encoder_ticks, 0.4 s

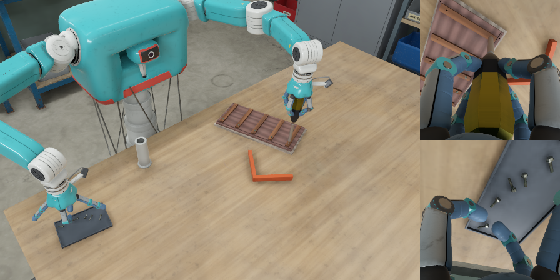R joints 48 87 -59 100 -90 72 -126, 419 -486 30, 0 0 -100, 87 -49 0, 12, tips 0 -13 111, 96 0 109, 0 12 111, -96 0 109. L joints 95 36 -79 41 -82 92 29, 634 244 169, 0 0 -100, 100 8 0, 26, tips 0 21 120, 21 0 121, 0 -19 120, -19 0 120. Torso joints 363. Base. Camera 1157 -585 903, -55 48 -68, 66 75 0
2594,3040,1373,3186,1019,2871,615,12,0,-13,111,96,0,109,0,12,111,-96,0,109,3124,2457,1153,2514,1116,3092,2379,26,0,21,120,21,0,121,0,-19,120,-19,0,120,363,0,0,2048

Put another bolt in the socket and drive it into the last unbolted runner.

2594,3041,1373,3187,1019,2870,615,12,0,-13,110,96,0,109,0,13,111,-96,0,109,3119,2458,1152,2521,1115,3088,2383,12,1,-4,104,-18,5,90,3,13,96,16,5,93,363,0,0,2048
